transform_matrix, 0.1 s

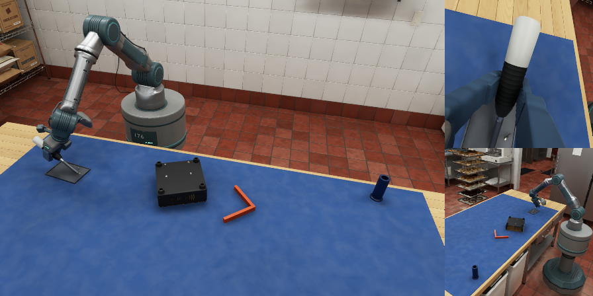R 561 -190 70, -20 -55 -81, -97 20 10, 26. Base. Camera 1429 695 884, -79 -17 -59, -23 97 3
matrix: -0.101 -0.975 -0.198 0.561 -0.810 0.197 -0.553 -0.190 0.578 0.104 -0.809 0.070; gripper: 0.026
base: 0.000 0.000 0.000

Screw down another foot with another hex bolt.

matrix: -0.102 -0.975 -0.199 0.562 -0.807 0.198 -0.556 -0.187 0.581 0.104 -0.807 0.070; gripper: 0.000
